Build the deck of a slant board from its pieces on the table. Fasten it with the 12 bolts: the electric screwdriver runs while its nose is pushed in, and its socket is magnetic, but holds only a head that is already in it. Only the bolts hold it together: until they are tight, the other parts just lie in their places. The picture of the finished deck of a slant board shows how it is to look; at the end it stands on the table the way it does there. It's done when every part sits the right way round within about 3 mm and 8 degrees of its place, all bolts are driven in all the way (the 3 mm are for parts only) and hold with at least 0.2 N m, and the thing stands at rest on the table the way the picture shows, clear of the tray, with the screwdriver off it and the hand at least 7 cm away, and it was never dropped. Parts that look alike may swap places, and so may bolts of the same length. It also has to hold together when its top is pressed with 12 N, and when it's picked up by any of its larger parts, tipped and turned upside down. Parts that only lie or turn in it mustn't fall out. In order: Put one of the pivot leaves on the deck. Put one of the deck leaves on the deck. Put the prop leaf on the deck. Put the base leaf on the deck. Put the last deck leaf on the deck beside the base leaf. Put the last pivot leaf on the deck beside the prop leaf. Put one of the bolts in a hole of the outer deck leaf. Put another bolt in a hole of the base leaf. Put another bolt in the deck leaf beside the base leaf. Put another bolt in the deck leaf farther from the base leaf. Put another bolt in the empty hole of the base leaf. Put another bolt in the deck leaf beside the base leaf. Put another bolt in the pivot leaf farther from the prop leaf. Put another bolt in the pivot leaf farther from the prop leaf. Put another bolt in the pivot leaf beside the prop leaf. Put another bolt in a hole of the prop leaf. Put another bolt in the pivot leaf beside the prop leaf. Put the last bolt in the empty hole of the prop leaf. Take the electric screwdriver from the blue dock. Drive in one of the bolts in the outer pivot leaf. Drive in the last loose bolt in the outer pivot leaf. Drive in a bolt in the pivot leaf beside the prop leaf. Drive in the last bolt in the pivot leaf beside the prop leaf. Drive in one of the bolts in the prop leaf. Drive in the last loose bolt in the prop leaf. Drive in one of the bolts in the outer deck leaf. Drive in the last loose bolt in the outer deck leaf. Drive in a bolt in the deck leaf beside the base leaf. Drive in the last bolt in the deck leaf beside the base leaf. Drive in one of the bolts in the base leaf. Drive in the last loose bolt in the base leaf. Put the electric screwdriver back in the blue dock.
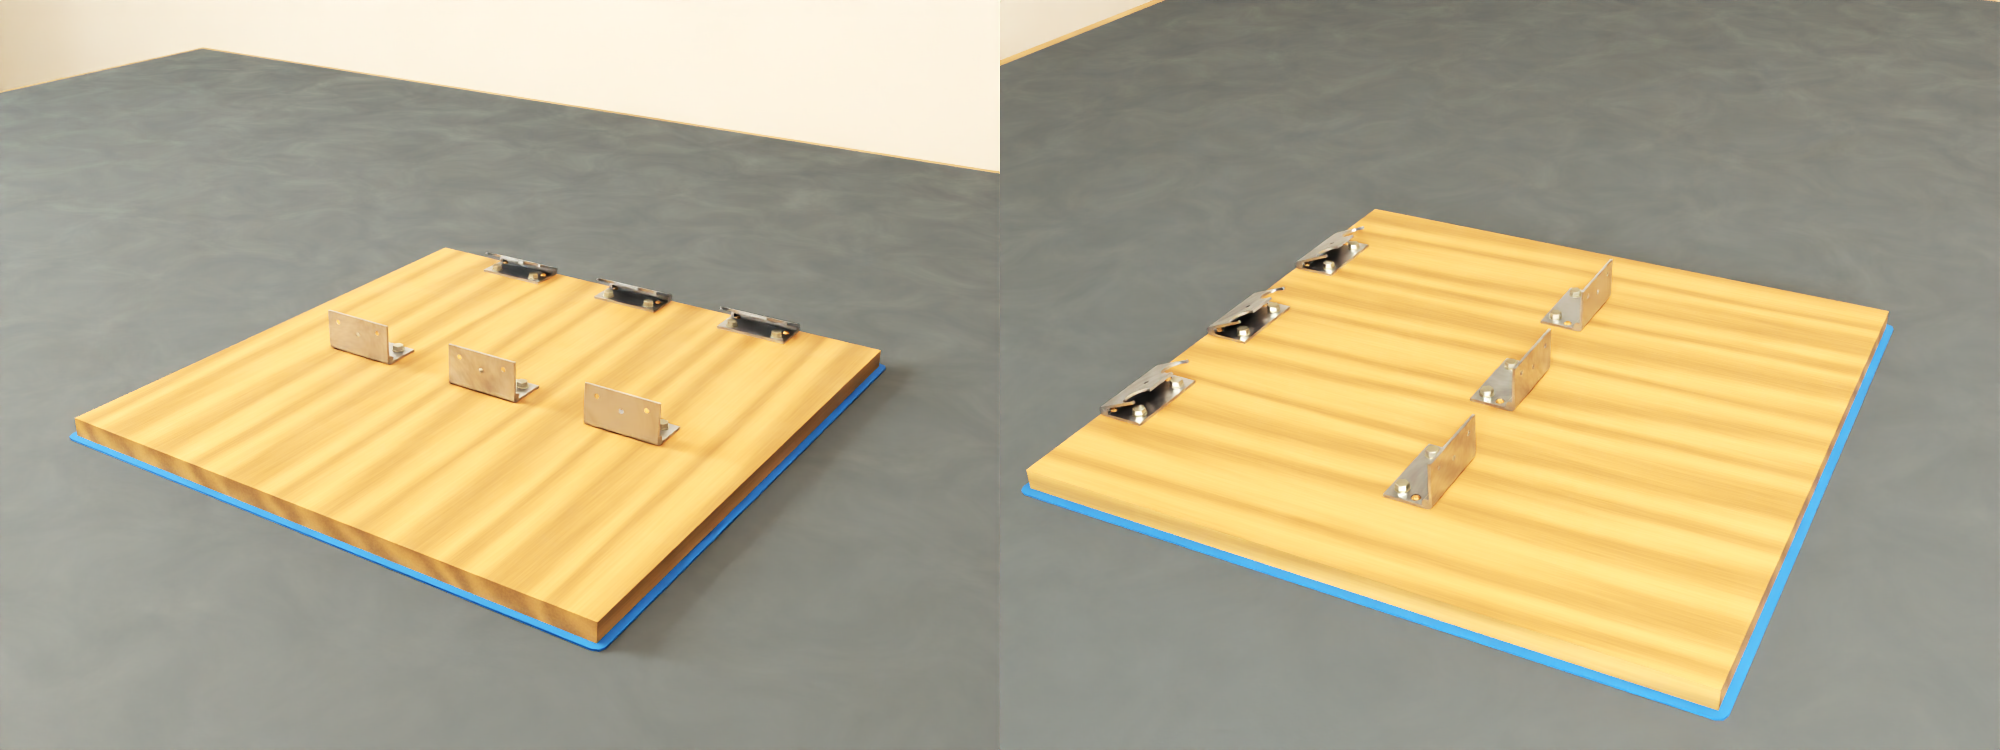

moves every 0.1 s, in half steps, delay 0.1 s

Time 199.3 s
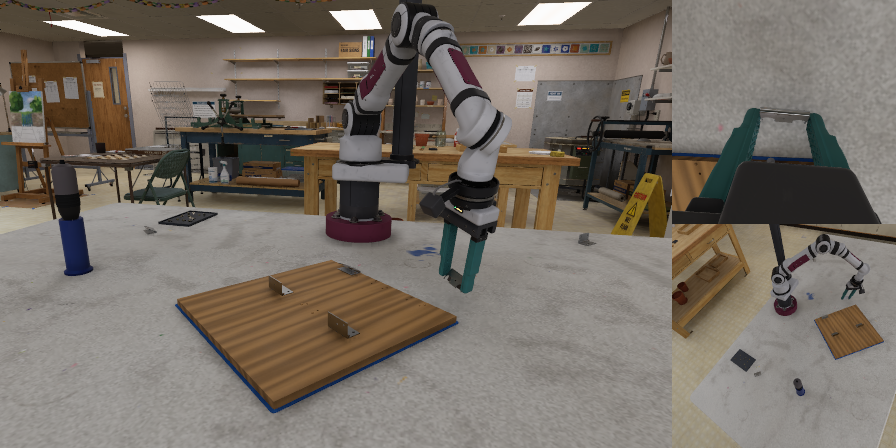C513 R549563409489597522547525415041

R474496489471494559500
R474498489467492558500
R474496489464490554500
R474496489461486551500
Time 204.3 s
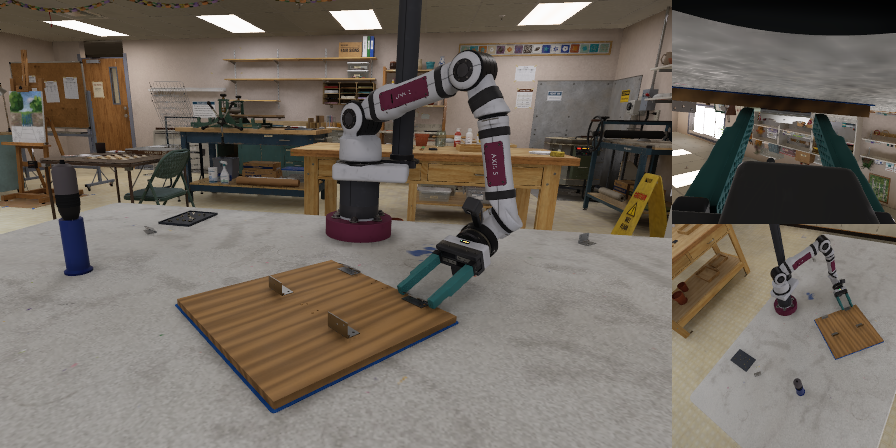C513 R532567401427537442563500422052

hold
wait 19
R502498501
R503494503
R505488504
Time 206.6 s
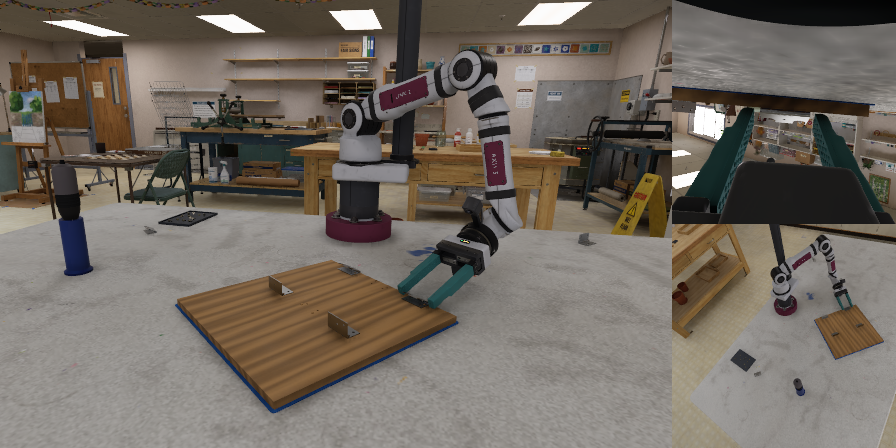C513 R533566401428537442563500422052

R507482505499502497500
R504480506499504497500
R491484505498510495500
R480490502496518490500
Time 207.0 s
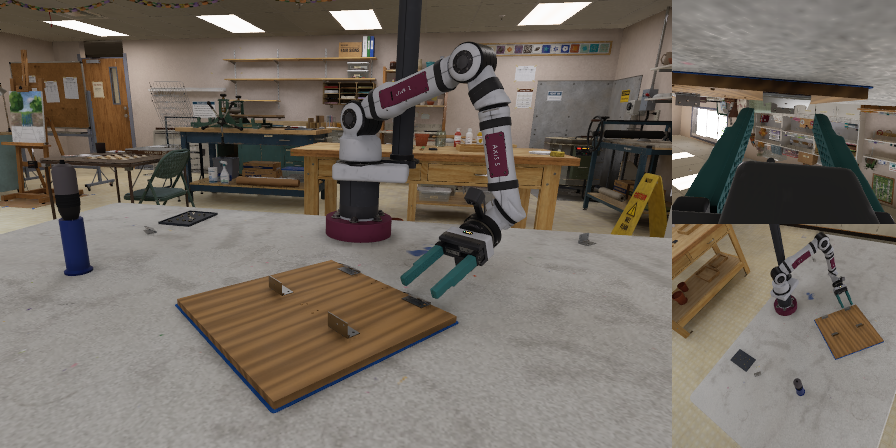C513 R533562402427538444560497420052

R467492501492528483500
R458490502489536480500
R446488505487544475500
R440486507486550472500
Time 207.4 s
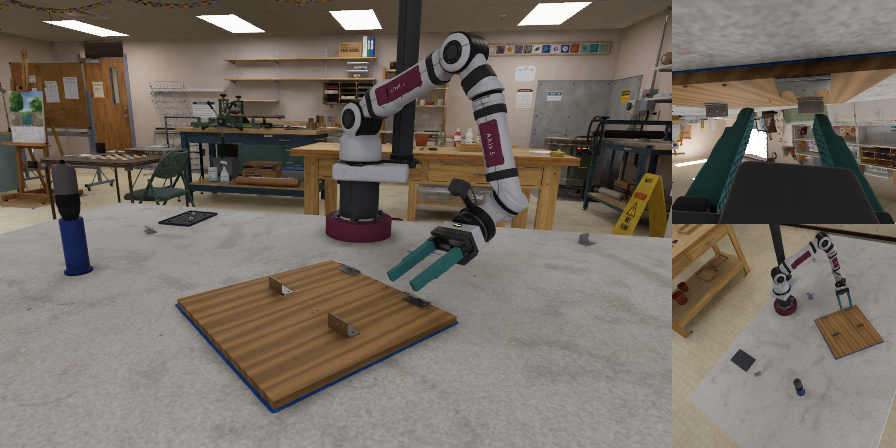C513 R524560403421546461535483408052

R440488507483552473500
R440488509481554472500
R439490511481554472500
R441490512480554474500
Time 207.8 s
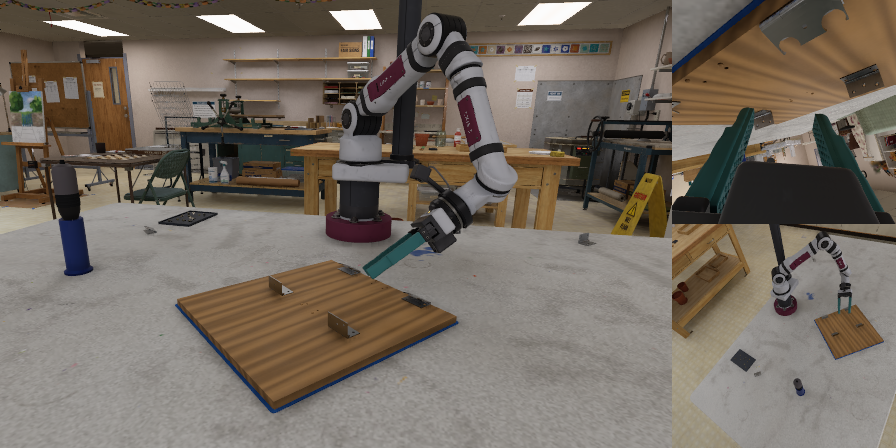C513 R510558405421560486491467406052

R441490512480556474500
R443492513480556476500
R444492513479556478500
R445492516479556478500
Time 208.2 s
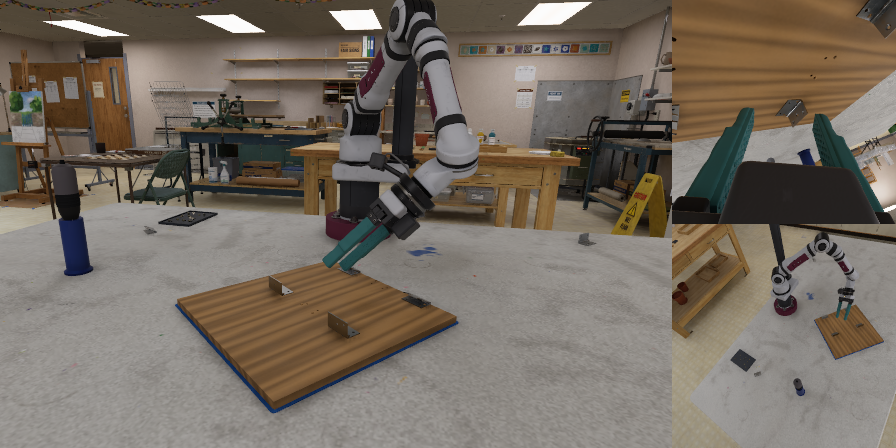C513 R498556408433574507447459425052

R445492516481556479500
R447492517480556481500
R446492519479556482500
R446494520481558483500
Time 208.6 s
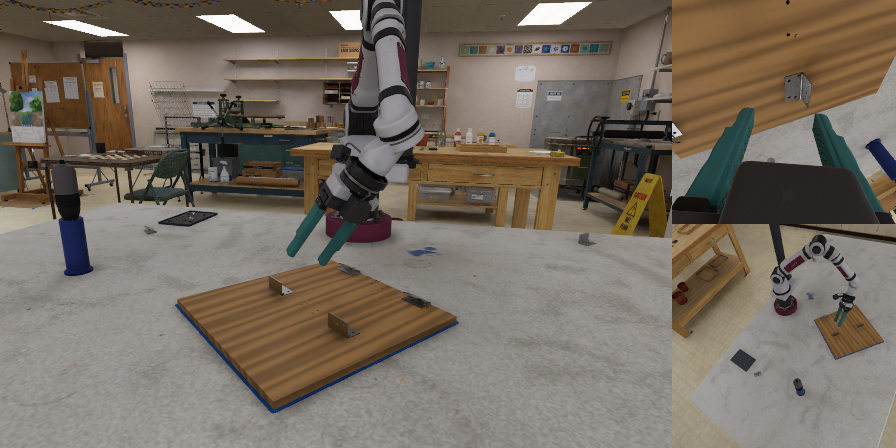C513 R486555412452585519416461462052

R447494523481558483500
R449496522481558483500
R449496522480558485500
R449496522481558488500
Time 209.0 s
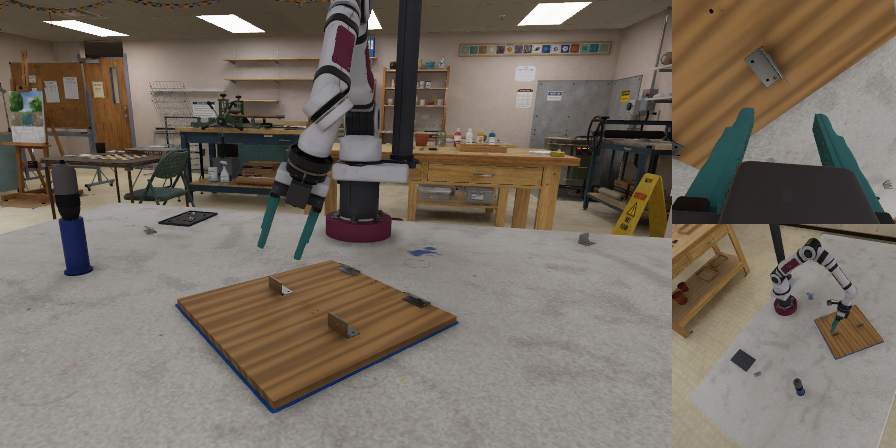C513 R474554417473594522405471509052

R449496524481558488500
R449498524482560486500
R450498525484560487500
R450498526483560489500
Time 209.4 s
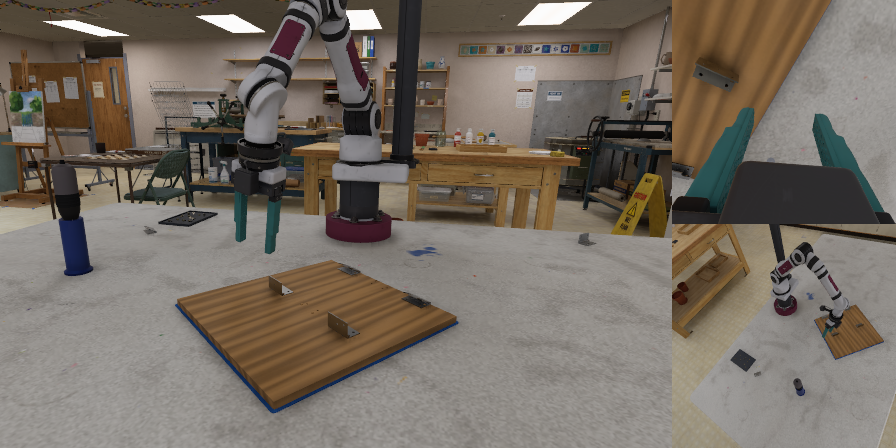C513 R463553422493598517417485554052

R450498526482560490500
R450500526484560491500
R449500528485560489500
R448500530485560489500
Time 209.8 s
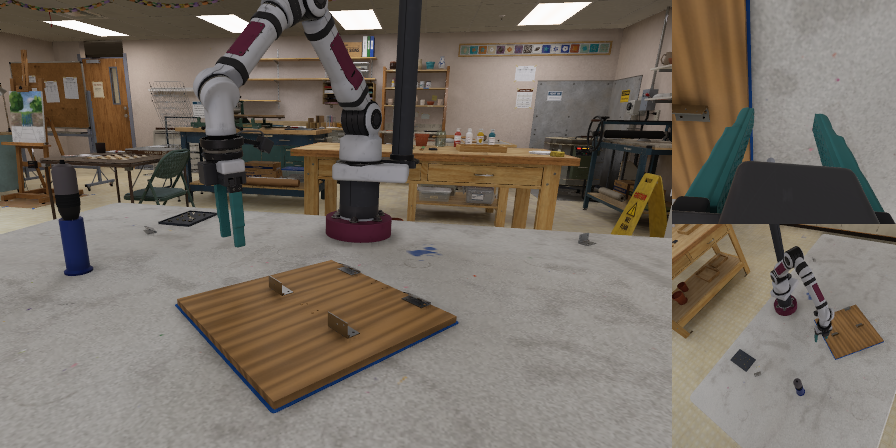C513 R452553428507600504450500587052

R448502530485560489500
R448502530487560490500
R449502533486560492500
R448504535486562492500
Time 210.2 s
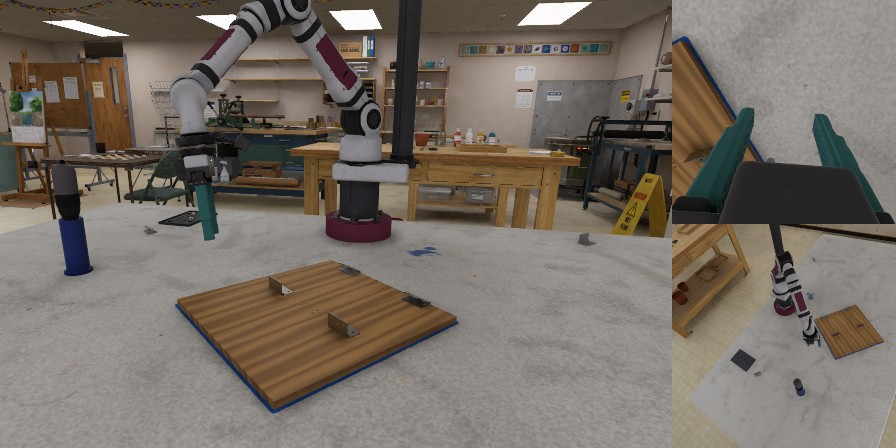C513 R441553435513598488494513599052

R448504536487562490500
R447504538487560490500
R444504539486560492500
R443506541486562492500
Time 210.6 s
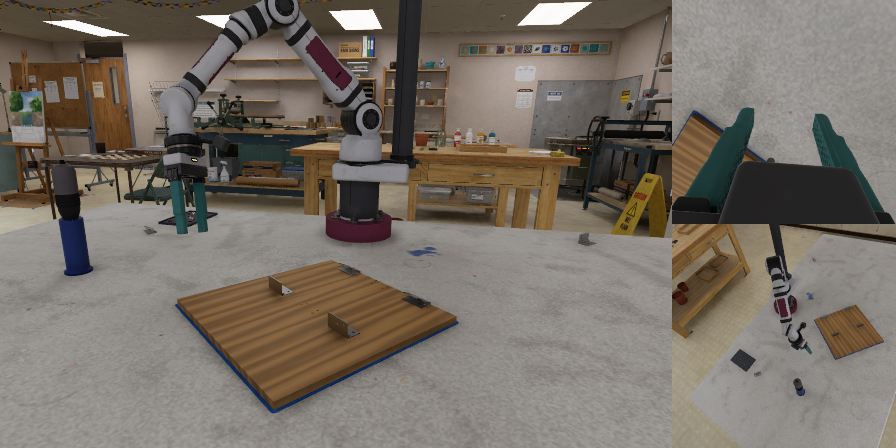C513 R429554443511595471541522588052

R446506545489562491500
R448506545489560491500
R447508547487560490500
R447508549487562490500
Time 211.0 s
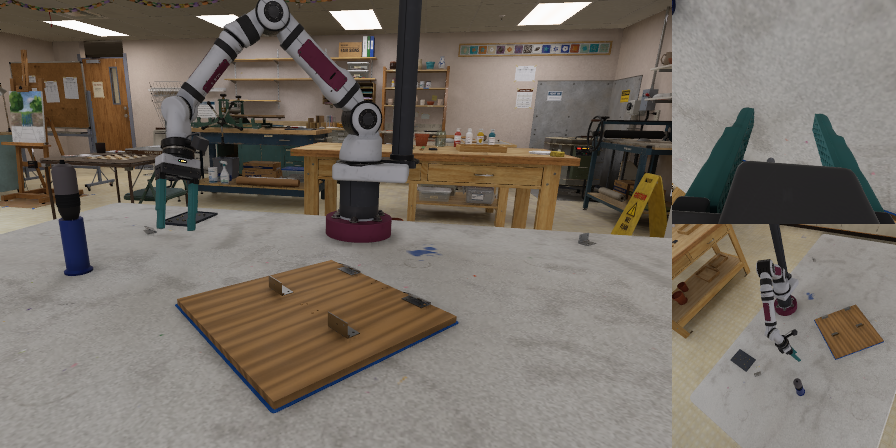C513 R417556454502591458578525557052

R445508553488562493500
R446508555488562493500
R446510560489562491500
R447510562487562490500
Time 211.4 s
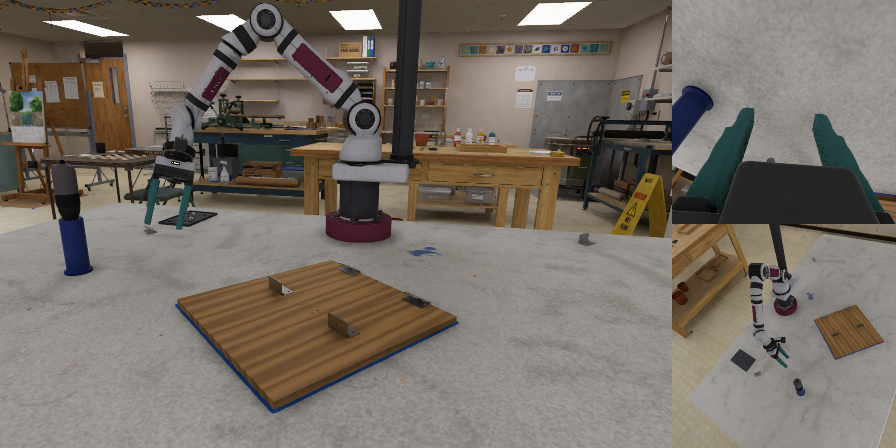C513 R405557466487587452597521512052

R448510567486562492500
R448512571488562493500
R449514574488562493500
R450516577487560495500
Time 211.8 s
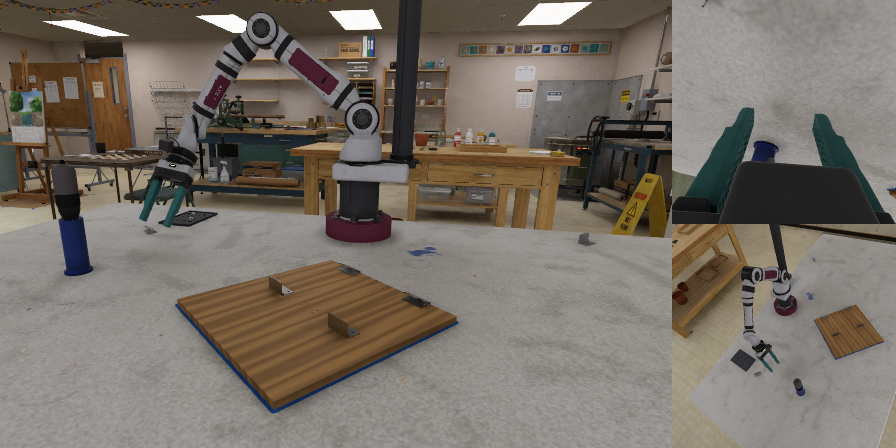C513 R394560482470583453593513465052

R454516578487558495500
R458516573487556495500
R466514564489548495500
R474510552491538496500
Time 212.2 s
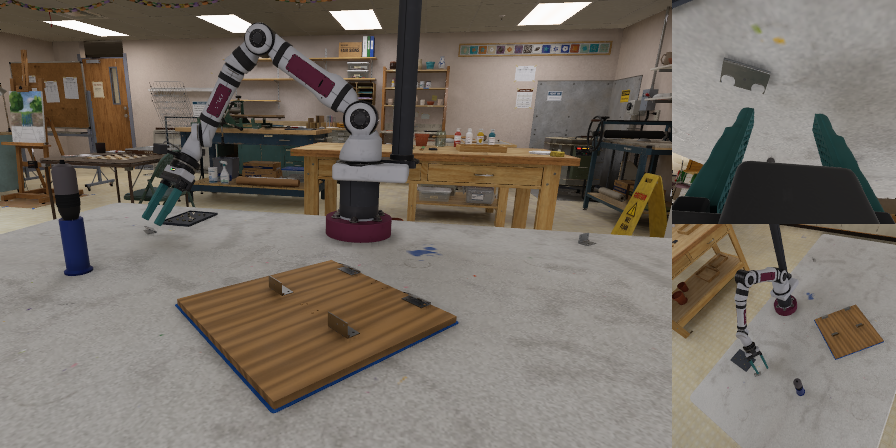C513 R385564498456580459571503430052

R480508537494528498500
R487508525498518499500
R493508512500510500500
R495508502
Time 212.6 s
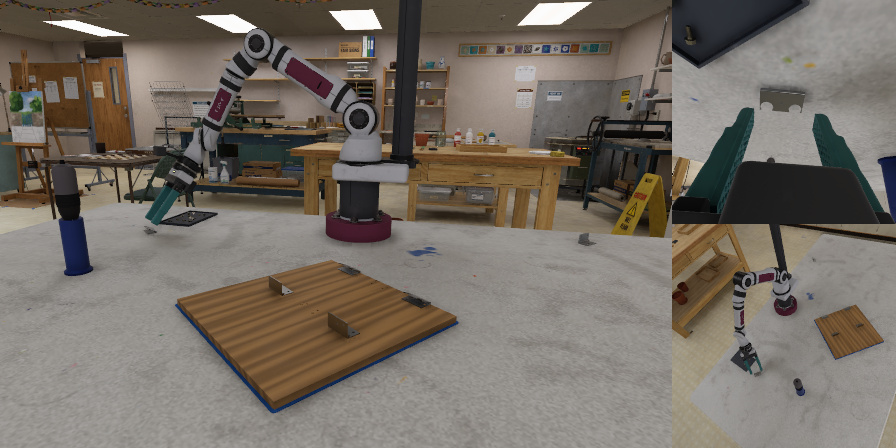C513 R382565504451579464560500420052

R496508498
R498506499
hold
hold
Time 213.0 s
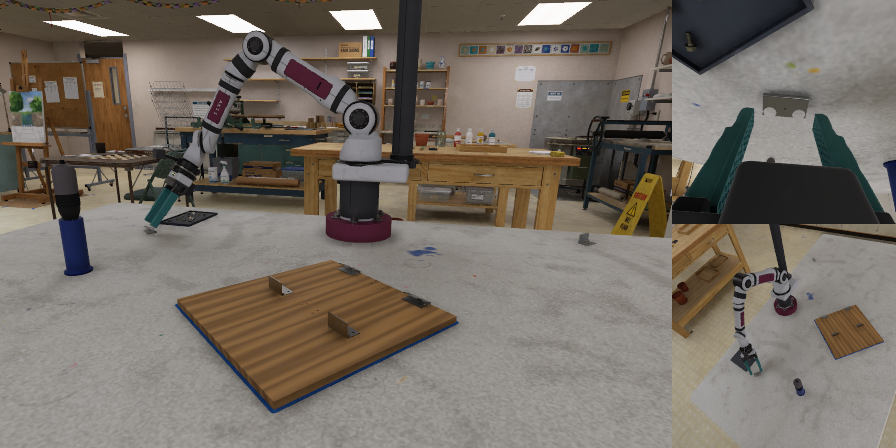C513 R381567504451579464559500420052

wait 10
R498504499
R497508497
R497512497
R494514498
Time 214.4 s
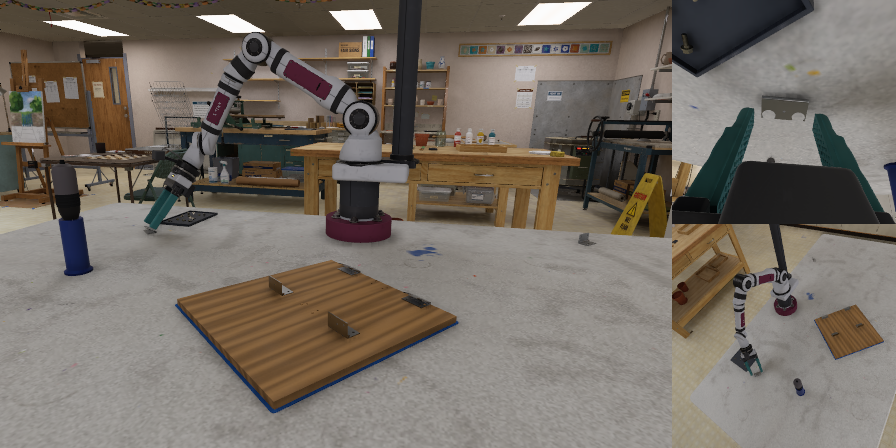C513 R381568503451580464559500420052

R494512498
R498506499500500500496
hold
hold
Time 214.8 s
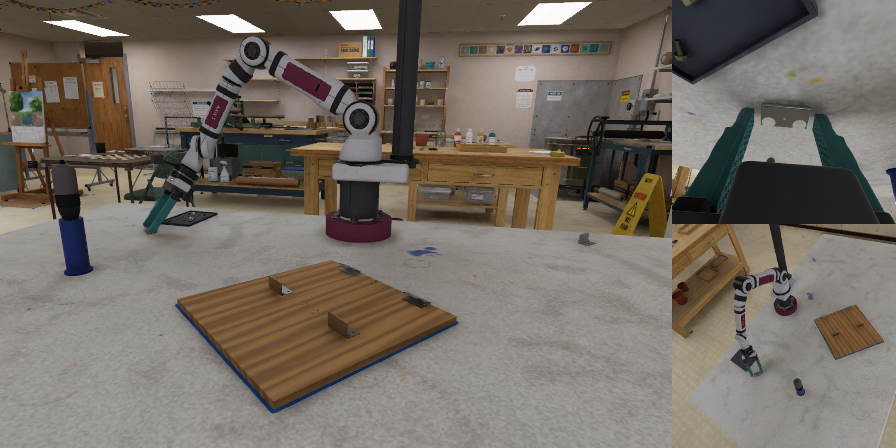C513 R380570503451579464559500420051

hold
R501500498500500500496
hold
R500500500500500500496
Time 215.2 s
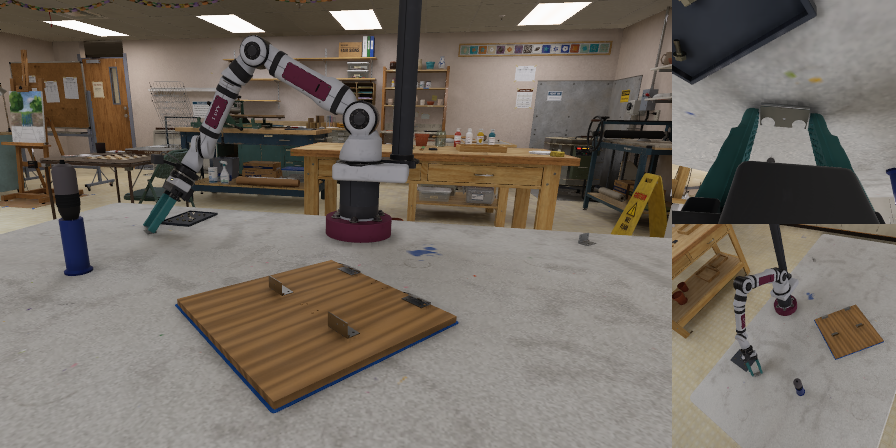C513 R380570503451579464559500420044

hold
R500500500500500500496
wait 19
R500496500
R500490500
R500484500
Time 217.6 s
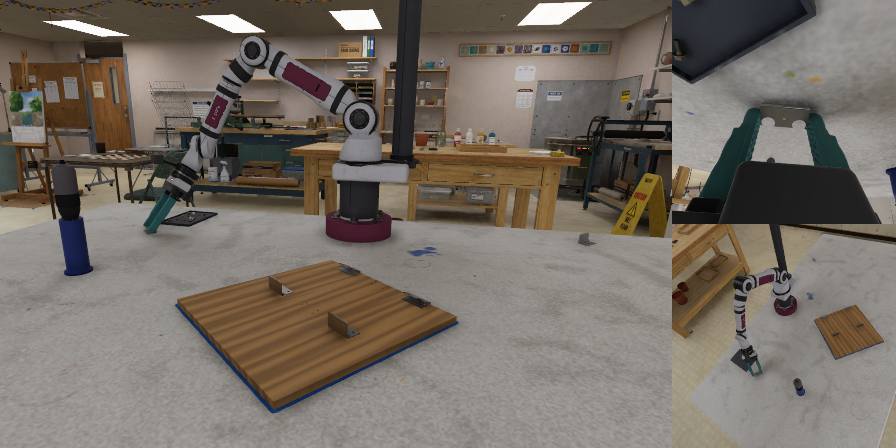C513 R380569503451579464559500420041

R502478494500496500500
R507476488502492501500
R514482478506482501500
R522488464510472502500
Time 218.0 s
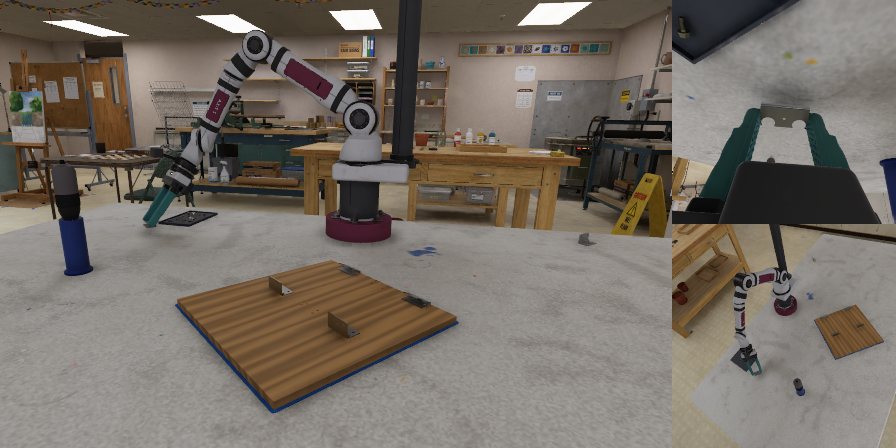C513 R381565501452580463563502422041

R530486450514462504500
R537486439517454505500
R546486433519446506500
R552484429519440506500
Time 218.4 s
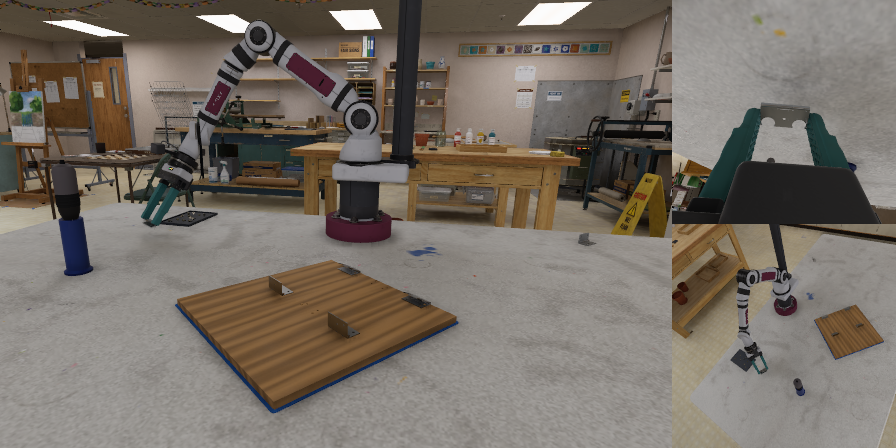C513 R387562491460583460580511441041

R554486429521436507500
R554486434520436509500
R557488437518438508500
R557490442518438508500
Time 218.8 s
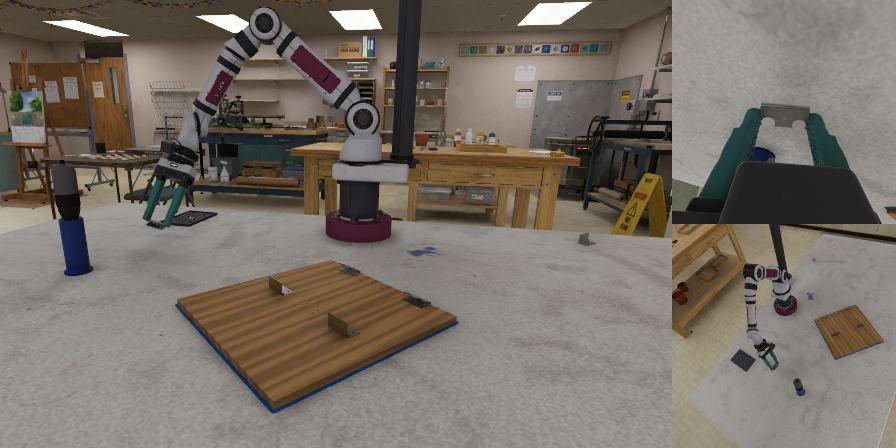C513 R400558474475588459597524492041

R557490444518436510500
R558490446518436510500
R558492451518436510500
R559490453516436509500
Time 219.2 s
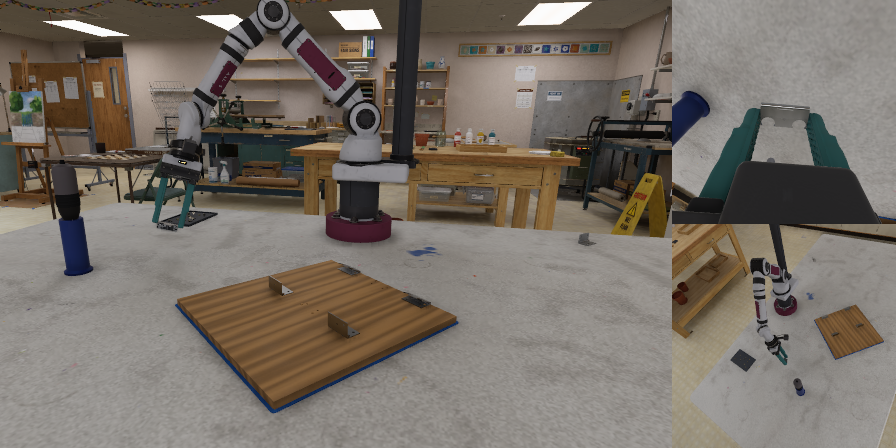C513 R413556462486592463587529540041

R558492455516438509500
R557492459516436509500
R555492463516436509500
R554494464515438511500
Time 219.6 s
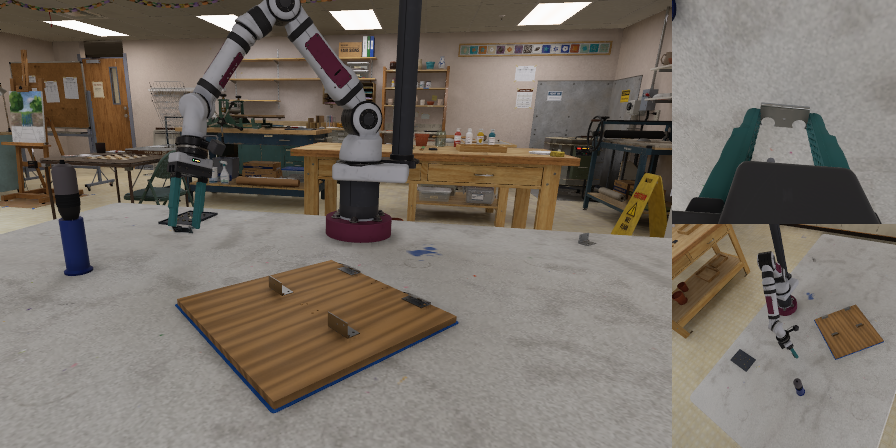C513 R425554453495596471555527579041

R554494464515438511500
R555494467515436511500
R552496470515436511500
R552496470513438510500
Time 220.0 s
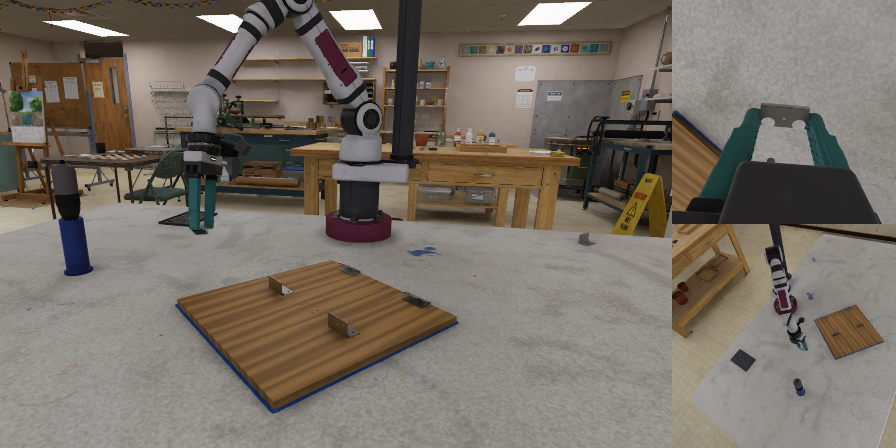C513 R437553445498598481510519598041

R551496472514438508500
R550498475515436511500
R548500475515436511500
R548500475513438510500
